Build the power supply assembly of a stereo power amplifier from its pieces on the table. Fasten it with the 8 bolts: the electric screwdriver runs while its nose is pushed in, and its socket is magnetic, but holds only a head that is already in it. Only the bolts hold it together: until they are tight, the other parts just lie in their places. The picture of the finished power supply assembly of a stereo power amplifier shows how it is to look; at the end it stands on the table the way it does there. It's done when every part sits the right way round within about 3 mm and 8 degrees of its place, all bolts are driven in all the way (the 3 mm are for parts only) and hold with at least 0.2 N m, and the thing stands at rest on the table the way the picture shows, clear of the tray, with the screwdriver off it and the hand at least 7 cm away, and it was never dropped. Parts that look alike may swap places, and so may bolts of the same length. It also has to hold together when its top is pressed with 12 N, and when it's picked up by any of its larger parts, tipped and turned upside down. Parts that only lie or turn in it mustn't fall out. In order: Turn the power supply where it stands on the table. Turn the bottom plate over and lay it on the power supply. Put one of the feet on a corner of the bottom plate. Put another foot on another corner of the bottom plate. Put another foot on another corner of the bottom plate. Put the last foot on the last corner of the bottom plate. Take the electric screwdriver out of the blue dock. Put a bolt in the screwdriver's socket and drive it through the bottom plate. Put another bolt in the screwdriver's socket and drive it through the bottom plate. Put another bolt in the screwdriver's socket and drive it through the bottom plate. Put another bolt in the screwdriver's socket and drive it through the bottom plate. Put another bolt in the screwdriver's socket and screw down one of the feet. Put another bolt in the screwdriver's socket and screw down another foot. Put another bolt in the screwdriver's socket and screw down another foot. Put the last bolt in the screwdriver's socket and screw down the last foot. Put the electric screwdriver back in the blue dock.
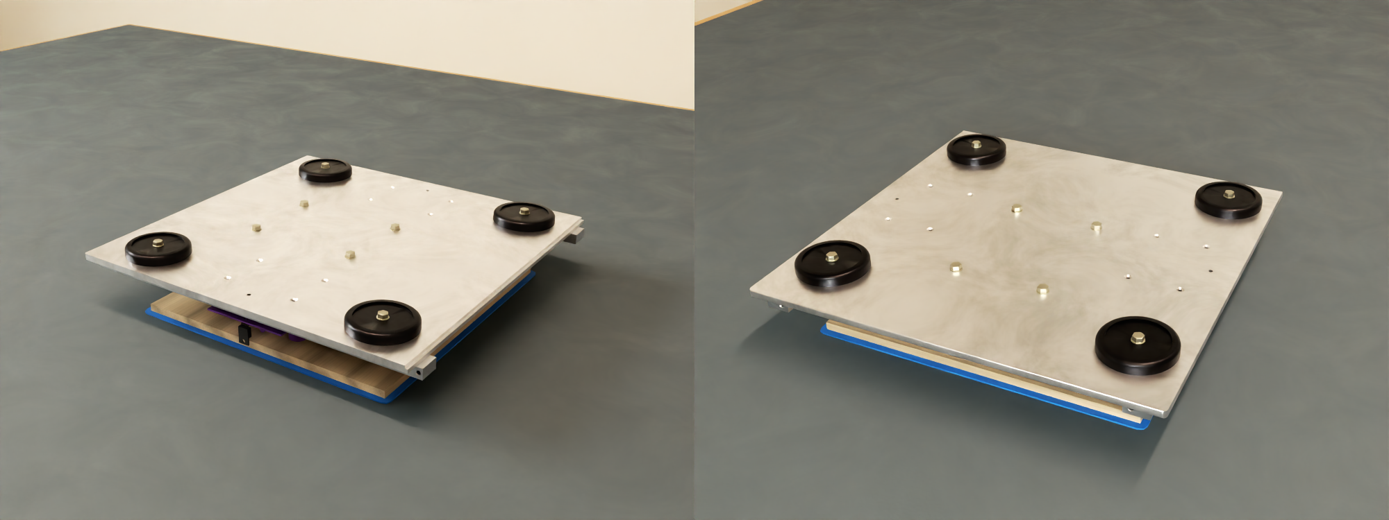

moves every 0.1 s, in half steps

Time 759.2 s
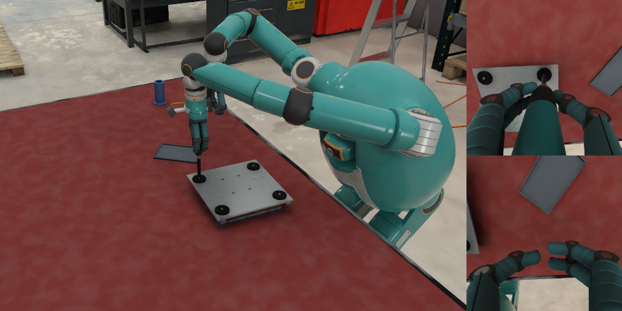C531 R488694638500600500452500588008t500487629i512512630m488512630e515639708 L477688575502600499467502595022t500520645i512482646m488479646e542641542

L497500500
L499502496
L503500497
L504500502
L500502503
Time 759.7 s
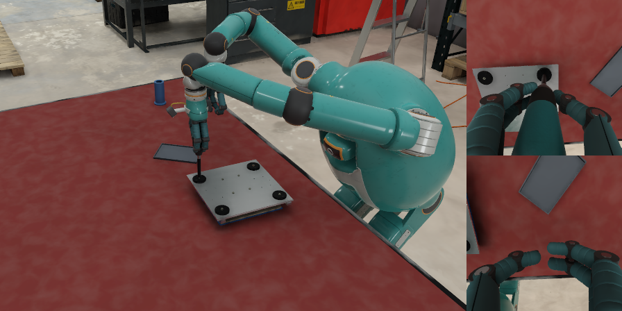C531 R488694638500600500452500588008t500487629i512512630m488512630e515639708 L477688575502600499468502595022t500520645i512482646m488479646e542641542

L496500504
L496500501
L499500496
L503500494
L506502497
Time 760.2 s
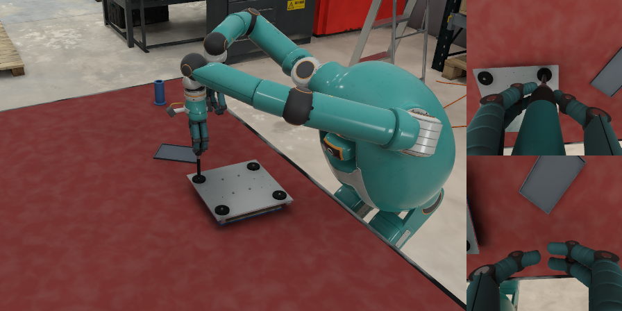C531 R488694638500600500452500588008t500487629i512512630m488512630e515639708 L477688574502600499468502595022t500520645i512482646m488479646e542641542

L503502503
L500500506
L496500504
L494500500
L497500497
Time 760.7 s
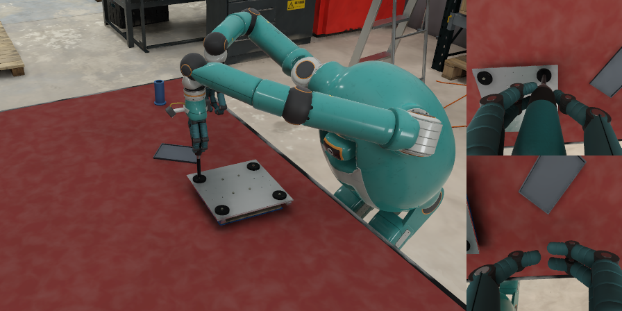C531 R488694638500600500452500588008t500487629i512512630m488512630e515639708 L476688575502600498467502595022t500519645i512482646m488479646e541641544

L500500494
L502500496
L504500499
L503502500
L499500501
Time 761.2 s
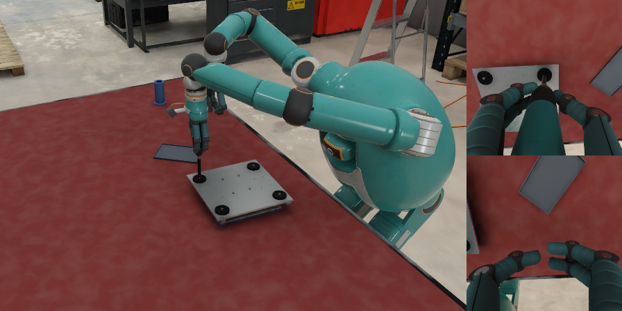C531 R488694638500600500452500588008t500487629i512512630m488512630e515639708 L477688575502600499468502595022t500520645i512482646m488479646e542641541

hold
L499500501
hold
hold
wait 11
L500504500
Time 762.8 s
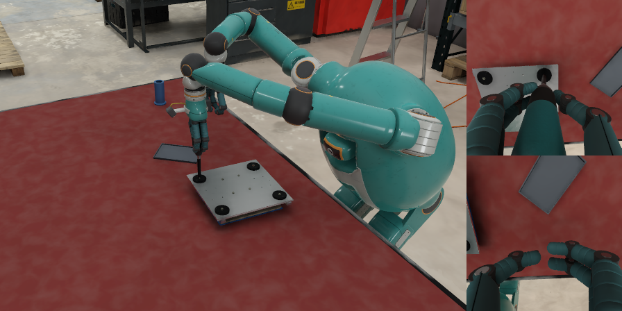C531 R488694638500600500452500588008t500487629i512512630m488512630e515639708 L477688575502600499468502595022t500520645i512482646m488479646e542641543

L501506501
L501510501
L500512500
hold
hold
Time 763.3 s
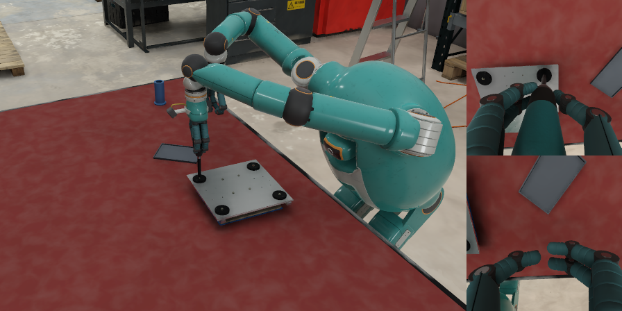C531 R488694638500600500452500588008t500487629i512512630m488512630e515639708 L477689575502600498468502595022t500519645i512482646m488479646e542641542

hold
L500510500
hold
hold
hold
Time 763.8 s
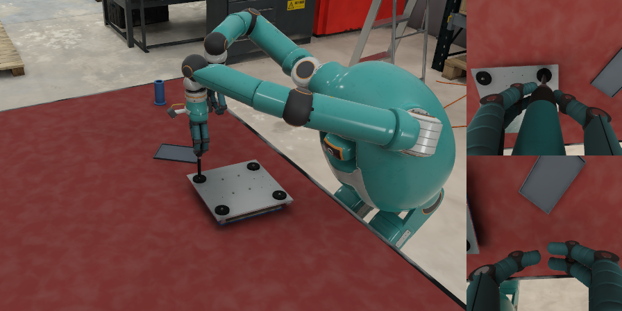C531 R488694638500600500452500588008t500487629i512512630m488512630e515639708 L477689575502600498468502595022t500519645i512482646m488479646e542641542

hold
hold
hold
hold
hold
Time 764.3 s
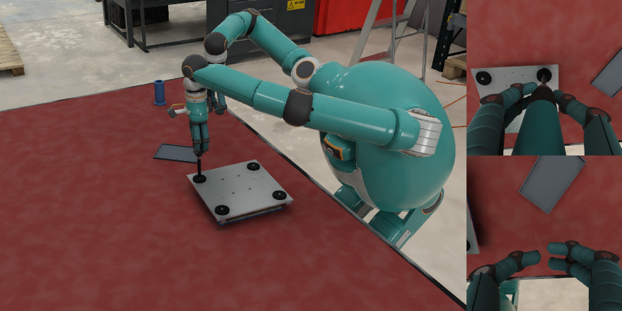C531 R488694638500600500452500588008t500487629i512512630m488512630e515639708 L477689575502600498468502595022t500519645i512482646m488479646e542641542

L500510500
hold
hold
hold
hold
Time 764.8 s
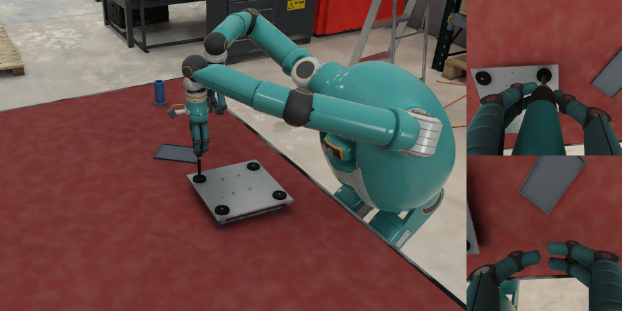C531 R488694638500600500452500588008t500487629i512512630m488512630e515639708 L477689575502600498467502595022t500519645i512482646m488479646e541641542

L500510500
hold
hold
hold
hold
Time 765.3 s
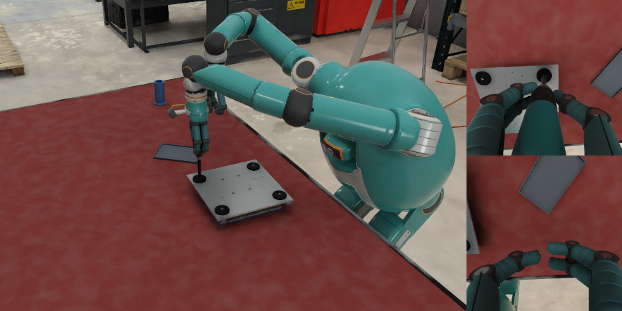C531 R488694638500600500452500588008t500487629i512512630m488512630e515639708 L477690575502600498467502595022t500519645i512482646m488479646e541641541

hold
hold
L500510500
hold
hold
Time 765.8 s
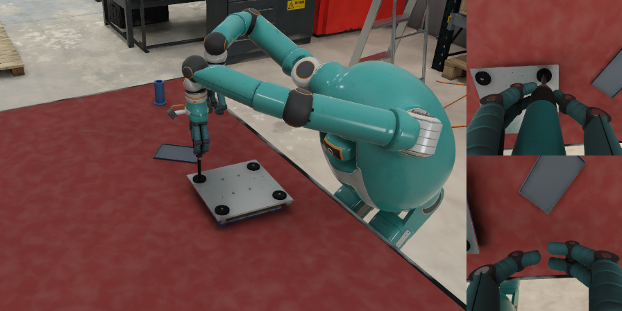C531 R488694638500600500452500588008t500487629i512512630m488512630e515639708 L477690575502600498467502595022t500519645i512482646m488479646e541641541

hold
hold
hold
L500510500e497514497
hold
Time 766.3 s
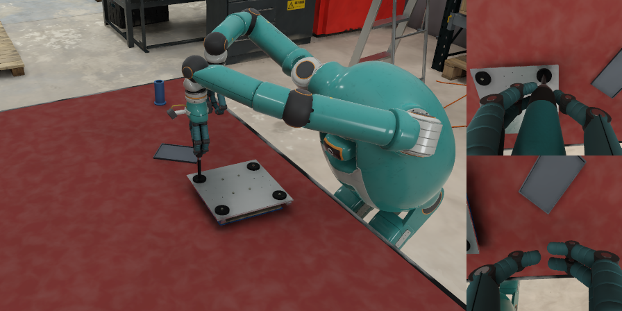C531 R488694638500600500452500588008t500487629i512512630m488512630e515639708 L477690575502600498467502595022t500520645i512482646m488479646e541642541

hold
hold
hold
hold
hold
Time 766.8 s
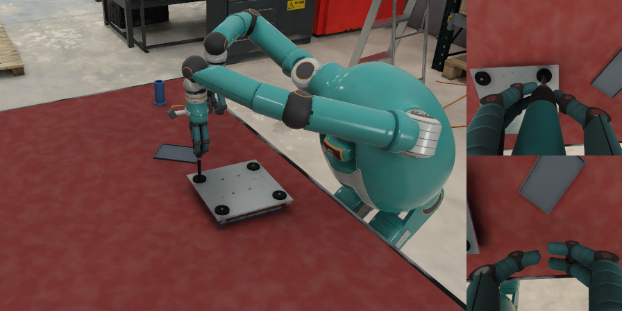C531 R488694638500600500452500588008t500487629i512512630m488512630e515640708 L477690575502600499467502595022t500519645i512482646m488479646e541643541

L500510500
hold
hold
hold
hold
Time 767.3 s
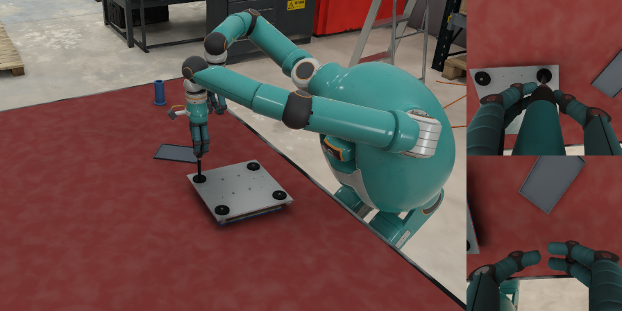C531 R488694638500600500452500588008t500487629i512512630m488512630e515640708 L477690575502600499467502595022t500519645i512482646m488479646e541643541

hold
hold
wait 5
L500510500i500522491
hold
hold
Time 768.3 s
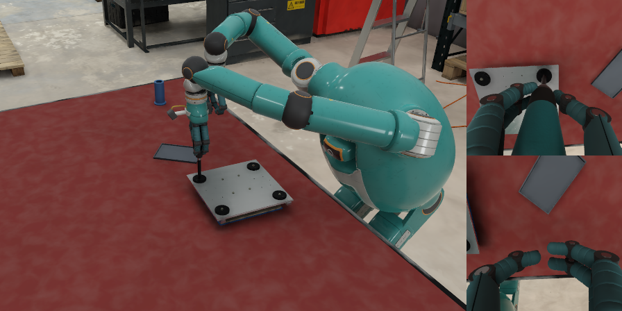C531 R488694638500600500452500588008t500487629i512512630m488512630e515640708 L477690575502600499467502595022t500520645i512482646m488479646e541643541

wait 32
L500504500
L500496500
L504484493
L516468479
L531454463500498500500t500467482
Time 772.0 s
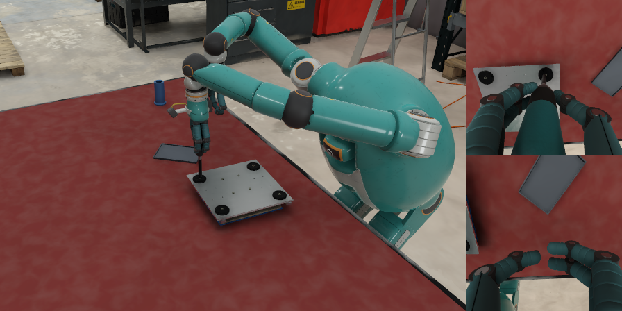C531 R487694638500600500452500588008t500487629i512512630m488512630e515640708 L478688574502600499468502595022t500520645i512482646m488479646e542641538

L546462446500496500500
L556472434500496500500
L559476426501496499500
L559476423501496499500
L556476423501496499500
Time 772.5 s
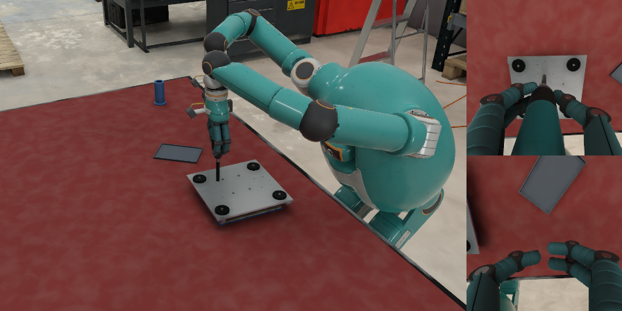C531 R488694638500600499452501588008t500487629i512512630m488512630e515639708 L493679555501600499464501593022t500520645i512482646m488479646e551636512

L558478424500496500500
L559480426500496500500
L561480424501496499500e560490430
L561482424501496499500e569476436
L561484427499496499500
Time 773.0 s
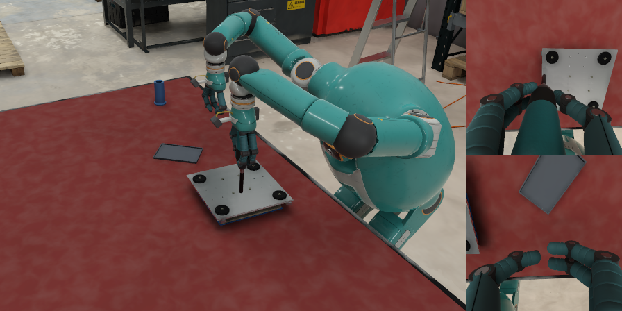C531 R488694638500600500452501588008t500487629i512512630m488512630e515639708 L509674534501600500460500592022t500520645i512482646m488479646e567633491

L562484429499496499500e571488447
L563488427501496499500
L561486427501496499500
L560488430500496500500
L559490428500496500500
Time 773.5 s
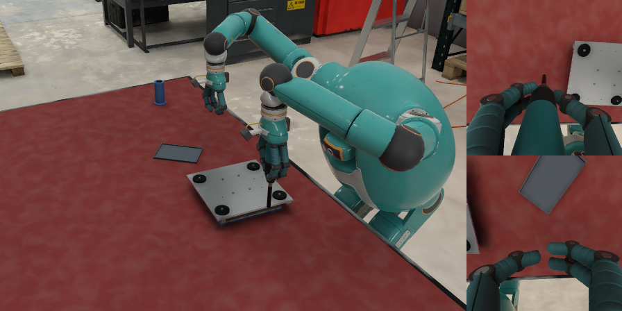C531 R488694638500600500452500588008t500487629i512512630m488512630e515639708 L526671514500600500457500590022t500520645i512482646m488479646e588632477

L561492427500496500500e579502470
L562494426500496500500
L561494427501496499500
L553494431500496497500
L546496441499496499500
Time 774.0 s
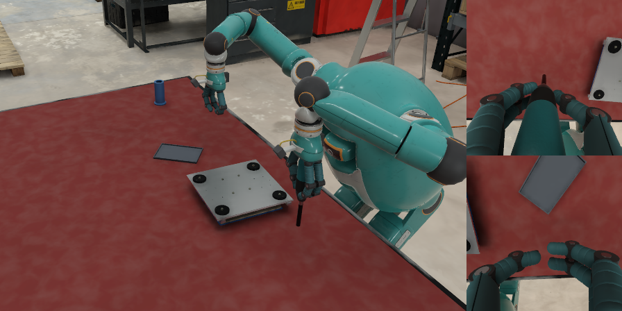C531 R488694638500600500452500588008t500487629i512512630m488512630e515639708 L541669495500600501454499589022t500520645i512482646m488479646e609635470

L533496459
L521498475500498500500
L509498489
hold
hold
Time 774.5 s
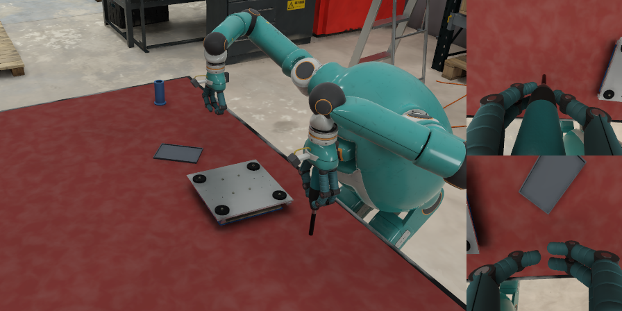C531 R488694638500600500452500588008t500487629i512512630m488512630e515639708 L548669487500600501452500588022t500520645i512482646m488479646e616636469

hold
hold
hold
hold
hold
hold
hold
hold
hold
hold
hold
hold
hold
hold
hold
Li500522490
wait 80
B500499500
B500497500
B500495500
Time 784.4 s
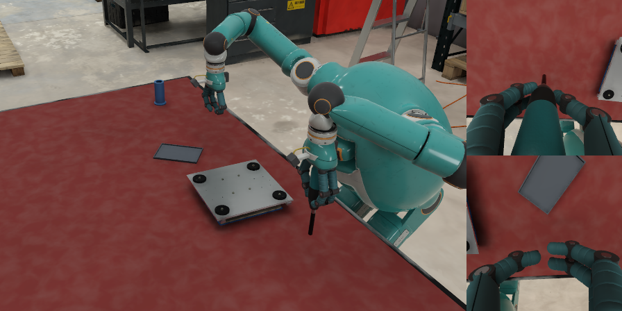C531 R487694638500600500452500588008t500487629i512512630m488512630e515639708 L547669487500600500452500588022t500520645i512482646m488479646e615636469

B500493500
B499491500
B499489500
Lt500468483 B499487500
B499485500
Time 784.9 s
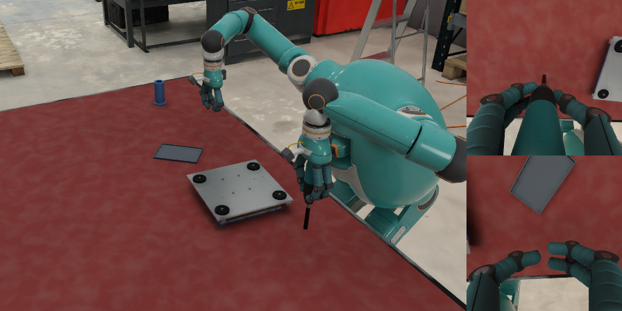C531 R485694644500600500452500588008t500487629i512512630m488512630e513639713 L545669493500600500452500588022t500520645i512482646m488479646e613636474

B499484500
B499482500
B499479500
B499477501
B499476501
